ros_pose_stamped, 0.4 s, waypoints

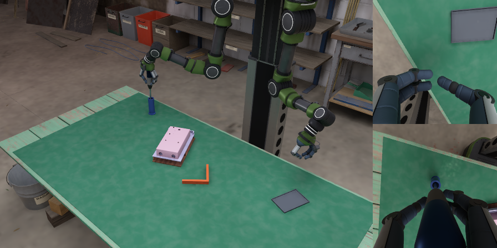R 324 -578 229, -5 -2 -100, -35 94 0, 25, tips 0 -20 144, 12 24 146, -12 21 146. L 265 440 134, 0 0 -100, 86 -50 0, 8, tips 0 13 130, 12 -12 130, -12 -12 130. Base. Camera 1633 961 1231, -61 -57 -55, -68 73 -1
right_pose: {position: {x: 0.3244, y: -0.5776, z: 0.2286}, orientation: {x: 0.179, y: -0.984, z: 0.003, w: 0.027}}
right_gripper: {position: 0.0254}
right_thumb: {thumb_x: 0.0000, thumb_y: -0.0201, thumb_z: 0.1439}
right_index: {index_x: 0.0115, index_y: 0.0241, index_z: 0.1464}
right_middle: {middle_x: -0.0115, middle_y: 0.0207, middle_z: 0.1460}
left_pose: {position: {x: 0.2649, y: 0.4397, z: 0.1344}, orientation: {x: 0.867, y: 0.499, z: -0.001, w: 0.001}}
left_gripper: {position: 0.0078}
left_thumb: {thumb_x: 0.0000, thumb_y: 0.0129, thumb_z: 0.1299}
left_index: {index_x: 0.0115, index_y: -0.0120, index_z: 0.1302}
left_middle: {middle_x: -0.0115, middle_y: -0.0119, middle_z: 0.1303}
base: {forward: 0.0000, left: 0.0000, turn_left: 0.000}

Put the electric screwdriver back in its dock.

right_pose: {position: {x: 0.3230, y: -0.5760, z: 0.1649}, orientation: {x: 0.179, y: -0.983, z: 0.004, w: 0.027}}
right_gripper: {position: 0.0100}
right_thumb: {thumb_x: 0.0000, thumb_y: -0.0024, thumb_z: 0.1366}
right_index: {index_x: 0.0115, index_y: 0.0068, index_z: 0.1407}
right_middle: {middle_x: -0.0115, middle_y: 0.0066, middle_z: 0.1409}
left_pose: {position: {x: 0.2648, y: 0.4398, z: 0.1344}, orientation: {x: 0.867, y: 0.499, z: -0.002, w: 0.002}}
left_gripper: {position: 0.0079}
left_thumb: {thumb_x: 0.0000, thumb_y: 0.0131, thumb_z: 0.1300}
left_index: {index_x: 0.0115, index_y: -0.0121, index_z: 0.1302}
left_middle: {middle_x: -0.0115, middle_y: -0.0120, middle_z: 0.1302}
base: {forward: 0.0000, left: 0.0001, turn_left: 0.000}
